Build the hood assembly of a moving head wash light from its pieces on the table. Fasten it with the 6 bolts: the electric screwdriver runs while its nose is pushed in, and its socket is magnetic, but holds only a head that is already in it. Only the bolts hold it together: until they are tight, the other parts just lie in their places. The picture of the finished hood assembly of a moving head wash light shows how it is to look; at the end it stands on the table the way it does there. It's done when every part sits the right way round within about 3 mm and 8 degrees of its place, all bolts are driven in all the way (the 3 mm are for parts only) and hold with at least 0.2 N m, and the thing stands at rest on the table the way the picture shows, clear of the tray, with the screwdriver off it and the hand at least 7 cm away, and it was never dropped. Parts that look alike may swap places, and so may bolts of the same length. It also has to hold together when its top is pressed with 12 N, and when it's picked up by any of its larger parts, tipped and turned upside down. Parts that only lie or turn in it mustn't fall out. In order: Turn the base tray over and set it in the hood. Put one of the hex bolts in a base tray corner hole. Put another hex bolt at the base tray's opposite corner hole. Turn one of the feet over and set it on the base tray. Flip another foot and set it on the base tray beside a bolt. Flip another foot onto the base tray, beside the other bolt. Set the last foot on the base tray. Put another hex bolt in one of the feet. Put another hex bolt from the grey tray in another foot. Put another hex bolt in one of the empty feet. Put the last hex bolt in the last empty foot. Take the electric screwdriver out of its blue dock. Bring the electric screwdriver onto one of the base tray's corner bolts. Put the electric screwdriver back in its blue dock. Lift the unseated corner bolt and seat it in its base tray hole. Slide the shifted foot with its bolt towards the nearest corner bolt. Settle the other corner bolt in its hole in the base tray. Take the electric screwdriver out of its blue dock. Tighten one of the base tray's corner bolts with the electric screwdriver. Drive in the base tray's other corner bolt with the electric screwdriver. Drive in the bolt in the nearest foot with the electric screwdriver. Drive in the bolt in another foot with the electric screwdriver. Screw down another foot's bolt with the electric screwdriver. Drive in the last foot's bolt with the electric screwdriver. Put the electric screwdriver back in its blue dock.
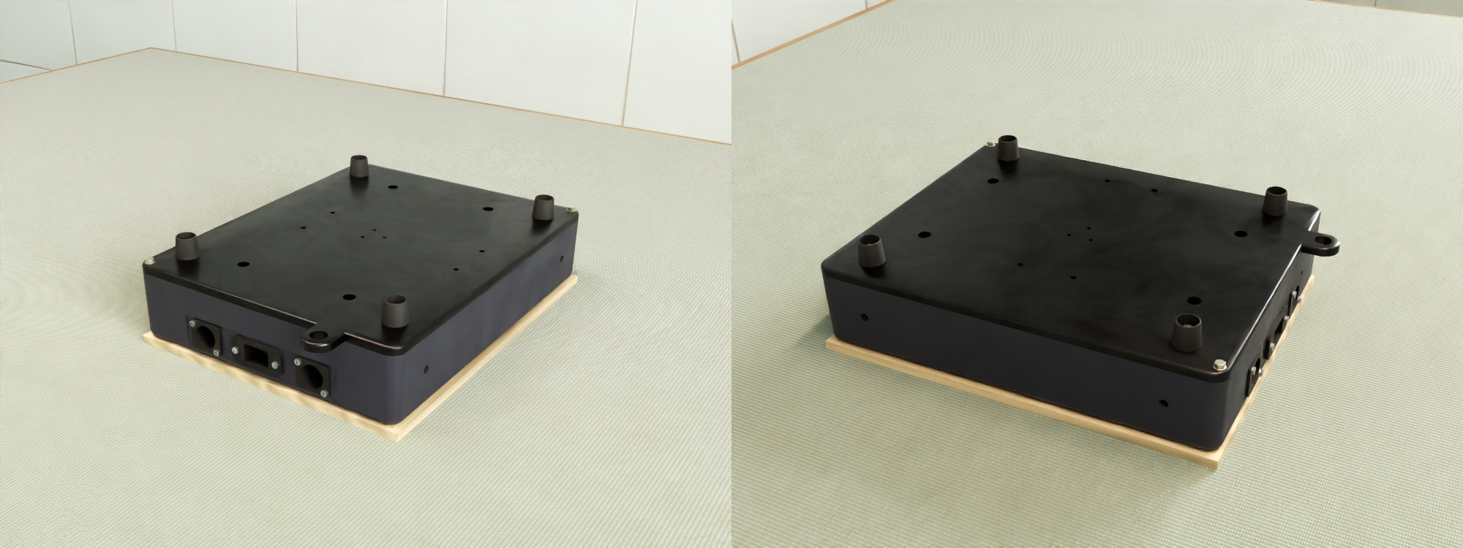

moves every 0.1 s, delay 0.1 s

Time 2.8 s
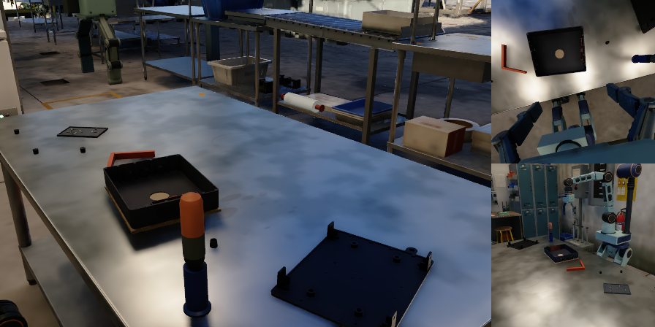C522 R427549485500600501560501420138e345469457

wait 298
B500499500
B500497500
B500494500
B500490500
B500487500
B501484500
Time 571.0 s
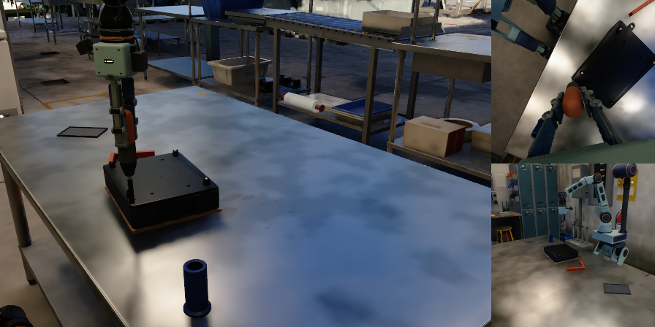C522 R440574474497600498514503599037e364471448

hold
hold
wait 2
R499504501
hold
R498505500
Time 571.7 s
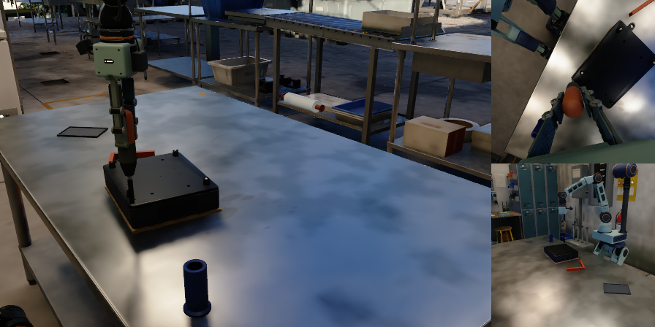C522 R440574474497600498514503599037e364471448

hold
R499504499
hold
R500505499
hold
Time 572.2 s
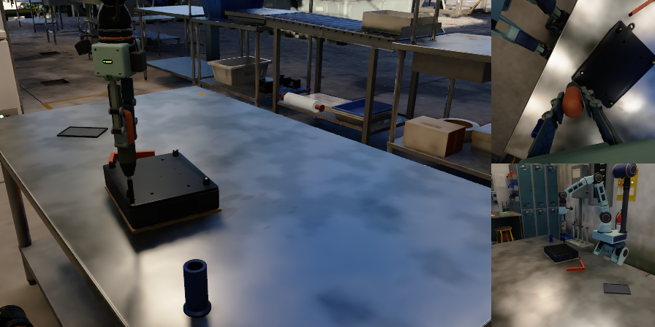C522 R440574474498600498513502599037e364471448

R500504500
R500504501
hold
hold
hold
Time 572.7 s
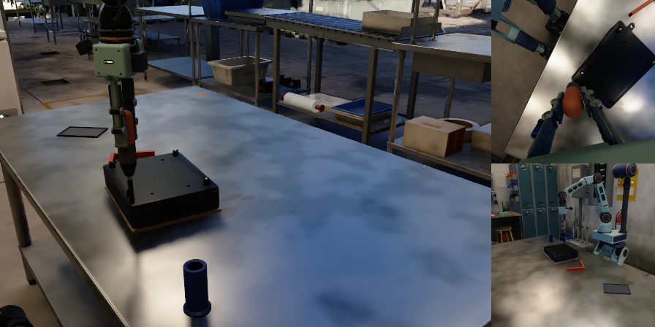C522 R440575474497600498514502599037e364471448

hold
hold
Re500500505
hold
hold
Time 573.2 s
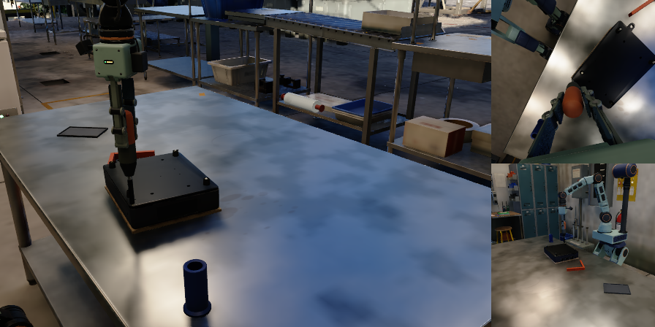C522 R440575474497600498514502599037e364471449

hold
hold
hold
hold
hold
hold
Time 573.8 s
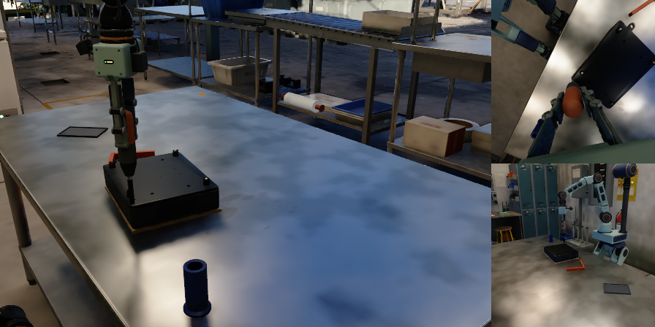C522 R440575474497600498514502599037e364471450

hold
hold
hold
hold
hold
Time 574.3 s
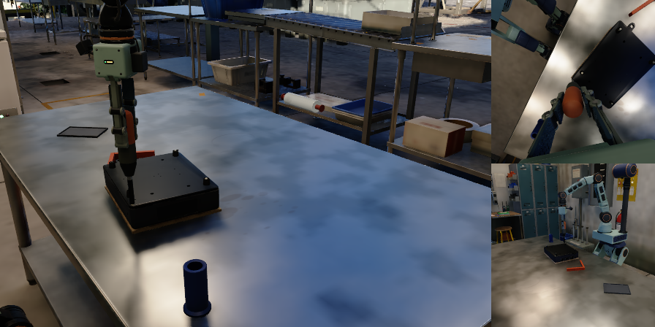C522 R440575474497600498514502599037e364471450

hold
hold
hold
hold
R500505499
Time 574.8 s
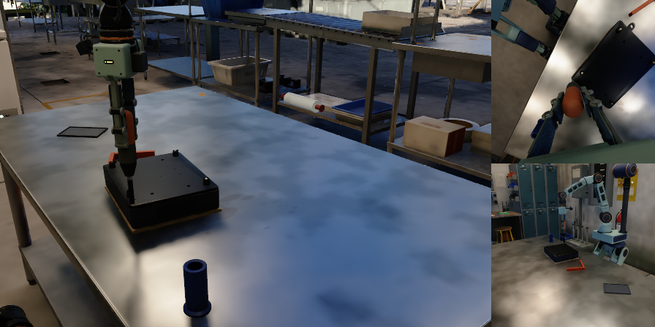C522 R440575474497600498514502599037e364471450

R500505498
hold
R501504500
hold
R501505501
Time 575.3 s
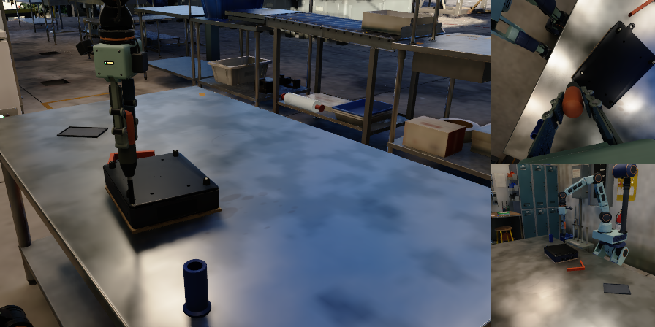C522 R440575474496600499514502599037e364471449

hold
R501504501
R500504501
R500504502
hold
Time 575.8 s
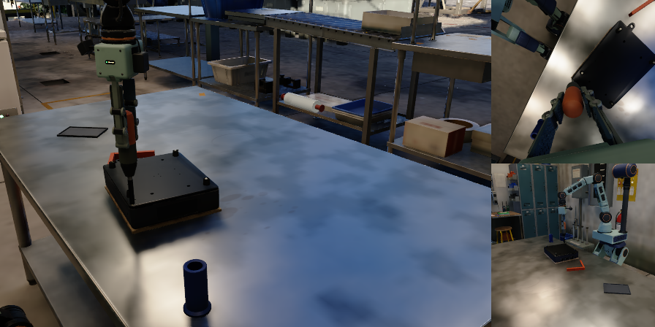C522 R441575474496600498514502599037e365471450

R499505502
hold
R499504501
hold
hold
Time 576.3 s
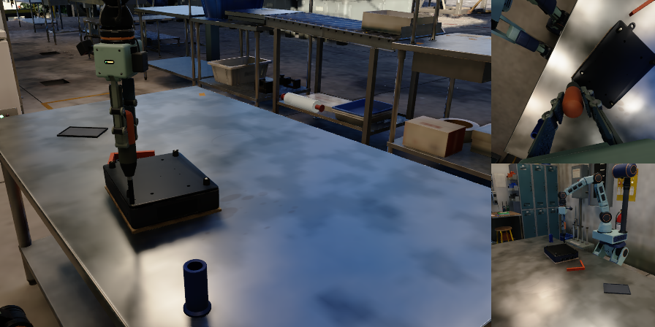C522 R440575474497600498514503599037e364471450

hold
hold
hold
hold
hold
hold
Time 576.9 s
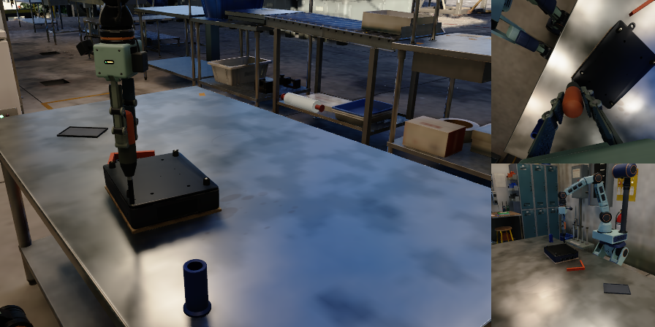C522 R440575474497600498514503599037e364471450

hold
hold
hold
hold
hold
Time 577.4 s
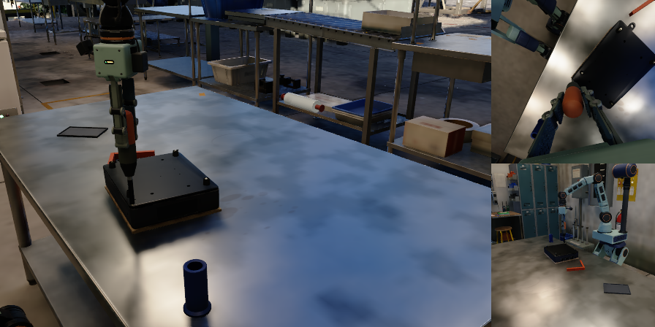C522 R440575474497600498514503599037e364471450

hold
R499505501
hold
R498504501
R498504500
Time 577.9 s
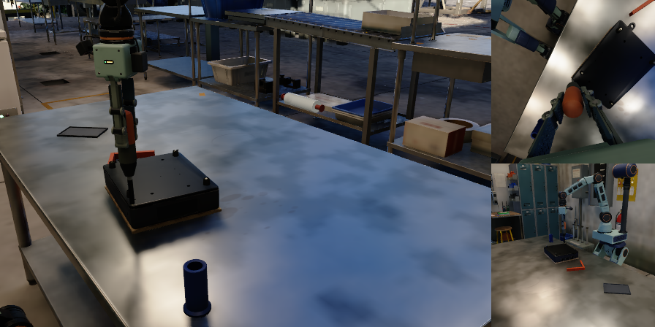C522 R440575474497600498514503599037e364471450

R498505500
hold
R499505499
hold
R499505499
